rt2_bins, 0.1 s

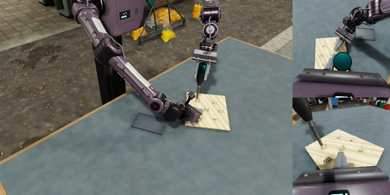R 650 -12 22, 10 88 -47, 99 -11 1, 0. L 589 38 165, 26 -51 -82, -89 -45 0, 35. Base. Camera 1070 -746 772, -57 52 -64, 68 73 -1

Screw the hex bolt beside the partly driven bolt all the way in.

0 128 128 128 128 128 128 255 130 130 128 128 128 128 255 128 128 128
